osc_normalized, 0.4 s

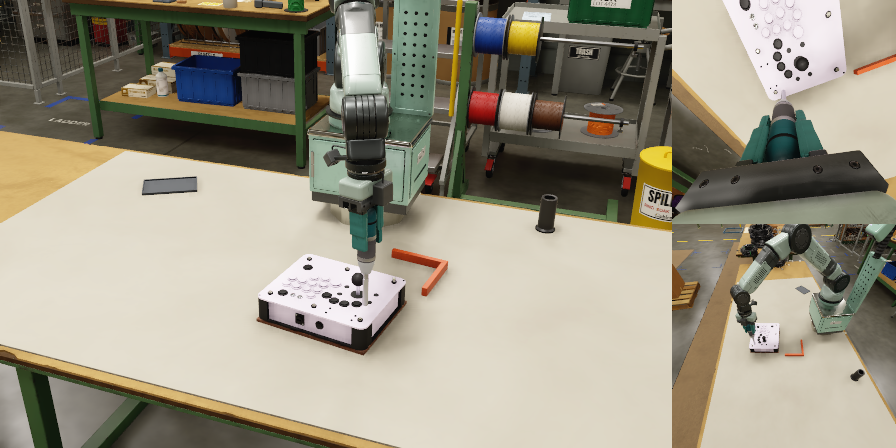R 539 165 217, 2 5 -100, -95 31 0, 33. Camera 1645 509 829, -84 -31 -45, -34 94 0

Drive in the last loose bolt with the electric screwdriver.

[-0.474, 0.076, -0.002, 0.005, 0.006, 0.080, 1.00]
